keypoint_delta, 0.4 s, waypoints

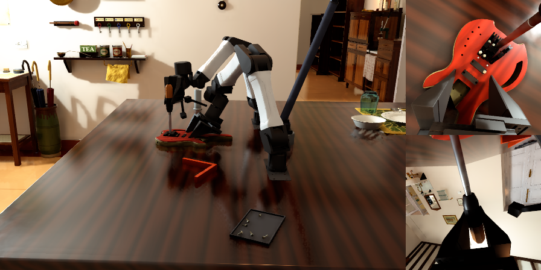R -135 343 1613, -29 5 -96, 96 -2 -29, 27. L -49 462 1593, -51 85 -14, -26 0 97, 72. Camera 1262, 0 28 96, 100 -1 0

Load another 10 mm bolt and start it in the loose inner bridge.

R501503502509494498488494504 L500500500499500504501500496
